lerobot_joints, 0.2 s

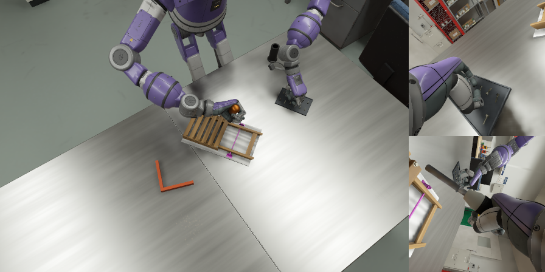R joints 39 61 -38 101 -35 27 19, 521 -196 155, 88 28 -39, -24 96 14, 0, tips 35 63 103, 20 36 70, 5 36 69, -9 32 64. L joints 79 41 -99 103 7 -55 90, 495 105 9, 11 -5 -99, -99 12 -12, 4, tips 18 -33 106, 18 -61 108, 6 -44 74, -10 -40 66. Torso joints 456. Base. Camera 899 -590 1100, -39 22 -89, 55 84 -3
{"right_j1.pos": 38.6, "right_j2.pos": 61.3, "right_j3.pos": -37.9, "right_j4.pos": 100.7, "right_j5.pos": -35.4, "right_j6.pos": 26.9, "right_j7.pos": 18.9, "right_grip.pos": 0, "right_thumb_x.pos": 35.2, "right_thumb_y.pos": 62.9, "right_thumb_z.pos": 102.9, "right_index_x.pos": 19.8, "right_index_y.pos": 36.5, "right_index_z.pos": 69.6, "right_middle_x.pos": 5.3, "right_middle_y.pos": 35.6, "right_middle_z.pos": 69.1, "right_ring_x.pos": -9.1, "right_ring_y.pos": 31.8, "right_ring_z.pos": 63.8, "left_j1.pos": 79.1, "left_j2.pos": 41.4, "left_j3.pos": -99.2, "left_j4.pos": 103.0, "left_j5.pos": 6.6, "left_j6.pos": -54.5, "left_j7.pos": 89.8, "left_grip.pos": 4, "left_thumb_x.pos": 18.0, "left_thumb_y.pos": -33.4, "left_thumb_z.pos": 105.9, "left_index_x.pos": 18.3, "left_index_y.pos": -60.9, "left_index_z.pos": 107.5, "left_middle_x.pos": 6.1, "left_middle_y.pos": -43.7, "left_middle_z.pos": 73.9, "left_ring_x.pos": -9.9, "left_ring_y.pos": -40.2, "left_ring_z.pos": 65.5, "t1.pos": 456.0, "forward.pos": 0.0, "left.pos": 0.0, "turn_left.pos": 0.0}

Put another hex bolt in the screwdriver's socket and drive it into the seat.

{"right_j1.pos": 38.9, "right_j2.pos": 61.6, "right_j3.pos": -38.3, "right_j4.pos": 100.8, "right_j5.pos": -35.5, "right_j6.pos": 26.8, "right_j7.pos": 19.5, "right_grip.pos": 0, "right_thumb_x.pos": 34.2, "right_thumb_y.pos": 65.1, "right_thumb_z.pos": 101.8, "right_index_x.pos": 21.2, "right_index_y.pos": 45.5, "right_index_z.pos": 55.7, "right_middle_x.pos": 6.3, "right_middle_y.pos": 44.6, "right_middle_z.pos": 57.1, "right_ring_x.pos": -10.1, "right_ring_y.pos": 43.6, "right_ring_z.pos": 53.4, "left_j1.pos": 78.1, "left_j2.pos": 40.8, "left_j3.pos": -99.1, "left_j4.pos": 102.0, "left_j5.pos": 4.7, "left_j6.pos": -54.1, "left_j7.pos": 90.8, "left_grip.pos": 4, "left_thumb_x.pos": 18.0, "left_thumb_y.pos": -33.2, "left_thumb_z.pos": 105.9, "left_index_x.pos": 18.3, "left_index_y.pos": -60.9, "left_index_z.pos": 107.5, "left_middle_x.pos": 6.3, "left_middle_y.pos": -43.8, "left_middle_z.pos": 73.5, "left_ring_x.pos": -9.9, "left_ring_y.pos": -40.6, "left_ring_z.pos": 64.9, "t1.pos": 456.2, "forward.pos": 0.0, "left.pos": 0.0, "turn_left.pos": 0.0}
